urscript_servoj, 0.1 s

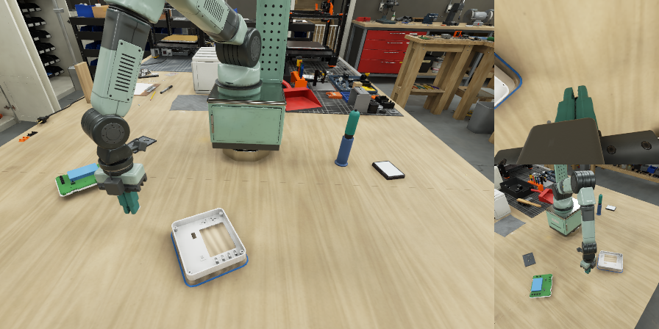R joints 24 54 -9 101 15 26 -42, 425 -277 71, 0 0 -100, -2 -100 0, 6. Camera 887 24 534, -82 -2 -57, -4 100 2
servoj([0.4181, 0.9355, -0.1485, 1.7599, 0.2673, 0.4615, -0.7273])
rq_move(239)

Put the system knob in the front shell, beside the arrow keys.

servoj([0.2432, 0.9236, -0.2454, 1.8033, 0.4419, 0.4637, -0.4531])
rq_move(242)
